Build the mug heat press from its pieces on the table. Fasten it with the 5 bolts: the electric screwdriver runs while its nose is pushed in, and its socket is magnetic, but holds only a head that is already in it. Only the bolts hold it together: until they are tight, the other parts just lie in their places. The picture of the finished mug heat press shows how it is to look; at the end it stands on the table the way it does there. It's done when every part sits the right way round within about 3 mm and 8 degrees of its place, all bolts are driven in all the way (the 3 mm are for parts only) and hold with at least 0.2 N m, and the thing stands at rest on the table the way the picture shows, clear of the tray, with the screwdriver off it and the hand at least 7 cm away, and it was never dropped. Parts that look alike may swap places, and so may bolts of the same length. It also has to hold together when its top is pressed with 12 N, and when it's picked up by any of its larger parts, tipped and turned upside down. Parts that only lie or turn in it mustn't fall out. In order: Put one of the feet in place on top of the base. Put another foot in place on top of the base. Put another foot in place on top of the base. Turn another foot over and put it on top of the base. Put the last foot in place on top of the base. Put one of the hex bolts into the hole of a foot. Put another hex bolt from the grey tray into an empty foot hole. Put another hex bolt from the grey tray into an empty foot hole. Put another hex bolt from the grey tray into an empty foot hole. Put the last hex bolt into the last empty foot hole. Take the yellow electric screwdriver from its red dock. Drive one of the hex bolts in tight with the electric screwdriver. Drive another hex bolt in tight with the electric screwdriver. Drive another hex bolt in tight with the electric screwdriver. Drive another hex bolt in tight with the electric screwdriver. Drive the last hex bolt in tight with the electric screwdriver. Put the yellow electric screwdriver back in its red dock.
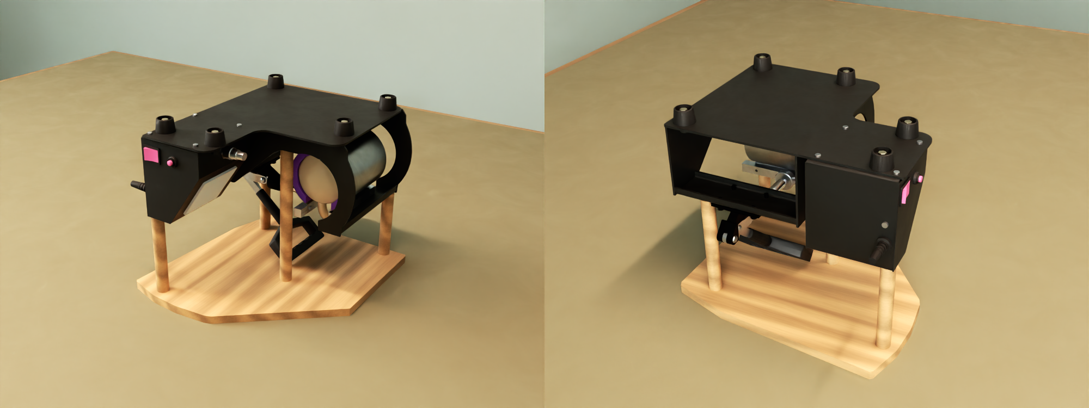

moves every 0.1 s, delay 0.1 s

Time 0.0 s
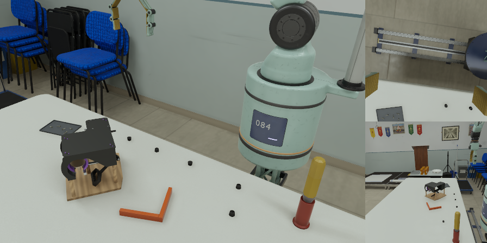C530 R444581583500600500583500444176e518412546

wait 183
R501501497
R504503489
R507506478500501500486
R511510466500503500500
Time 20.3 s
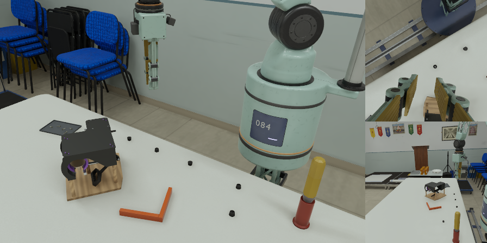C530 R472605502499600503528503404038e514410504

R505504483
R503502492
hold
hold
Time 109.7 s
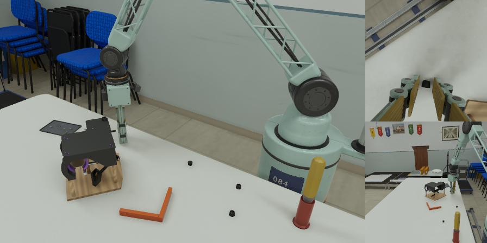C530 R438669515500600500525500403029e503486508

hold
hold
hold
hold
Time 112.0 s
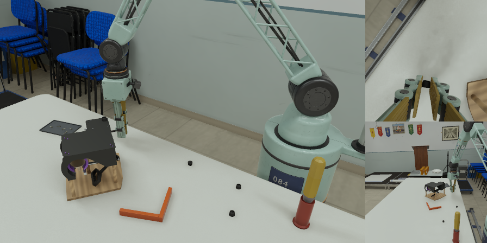C530 R438663515500600501482501402016e506483507

R500509500500525500500
R500509500500522500500
R500509500500518500500
R500508500500513501500
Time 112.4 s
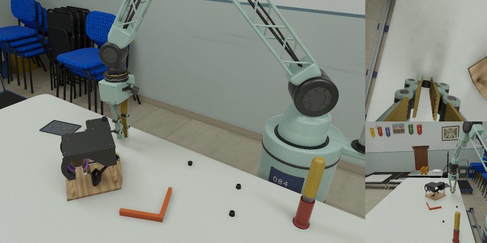C530 R438667515501600501450501413016e504485508

R500507500500508501500
hold
R500501500500501500500
hold
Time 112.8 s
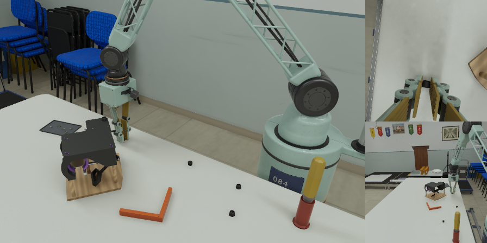C530 R438669515500600501444500417016e503486508

R500500500
R500500500500500500517
hold
hold
hold
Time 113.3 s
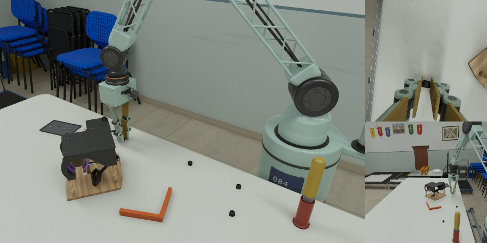C530 R438669515500600501444500417032e503486508

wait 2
R500499500
R500493500
R500485500
R501480500
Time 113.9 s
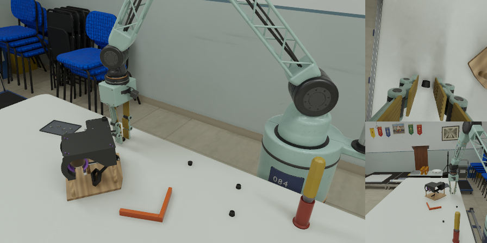C530 R438667515500600501444500417034e505484508

R501480500
R500487500
hold
hold
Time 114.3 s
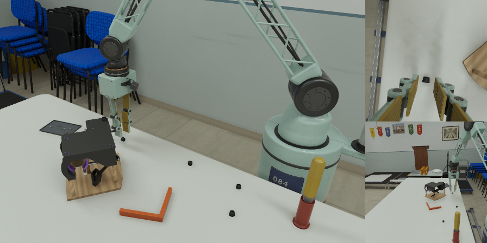C530 R438660515500600501444500417034e509481507

hold
hold
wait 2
R501500499501500501506
R504501497503500503500
